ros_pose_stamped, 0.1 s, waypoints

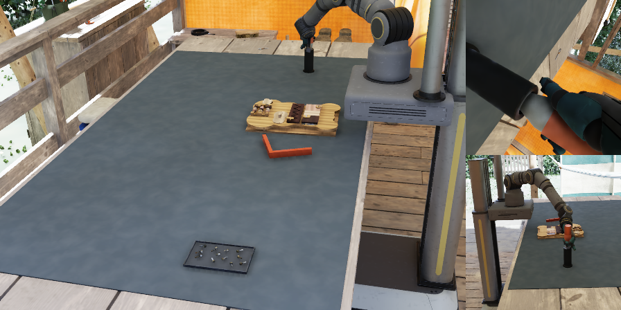R 360 -586 123, -59 -67 -46, 79 -61 -13, 0, tips 54 81 66, 18 43 82, 4 34 74. Base. Camera 54 1806 831, 25 -85 -46, -97 -26 -4
pose: {position: {x: 0.3596, y: -0.5864, z: 0.1230}, orientation: {x: 0.751, y: 0.405, z: -0.489, w: 0.181}}
gripper: {position: 0.0000}
thumb: {thumb_x: 0.0538, thumb_y: 0.0807, thumb_z: 0.0662}
index: {index_x: 0.0178, index_y: 0.0427, index_z: 0.0815}
middle: {middle_x: 0.0043, middle_y: 0.0342, middle_z: 0.0736}
base: {forward: 0.0000, left: 0.0000, turn_left: 0.000}

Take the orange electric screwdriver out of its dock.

pose: {position: {x: 0.3611, y: -0.5867, z: 0.1757}, orientation: {x: 0.754, y: 0.404, z: -0.487, w: 0.178}}
thumb: {thumb_x: 0.0543, thumb_y: 0.0798, thumb_z: 0.0675}
index: {index_x: 0.0178, index_y: 0.0388, index_z: 0.0745}
middle: {middle_x: 0.0043, middle_y: 0.0326, middle_z: 0.0642}
base: {forward: 0.0006, left: -0.0005, turn_left: 0.000}
